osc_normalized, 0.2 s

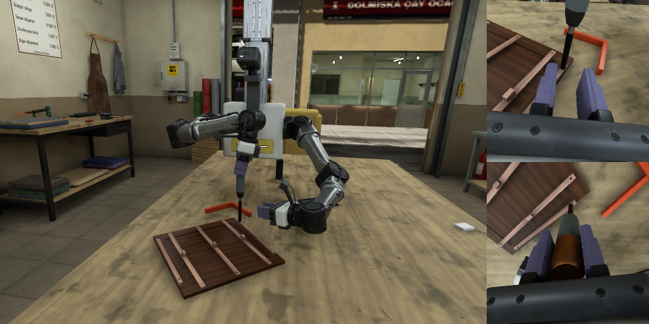R 547 16 971, 3 -20 -98, -99 -16 0, 30. L 595 106 853, -47 -87 -14, -88 47 0, 26. Base. Camera 1449 161 1235, -96 -14 -25, -15 99 2

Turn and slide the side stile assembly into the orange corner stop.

[0.000, 0.000, 0.000, 0.000, 0.000, 0.000, 1.00, 0.000, 0.000, 0.000, 0.000, 0.000, 0.000, 0.45, 0.000, 0.000, 0.000]
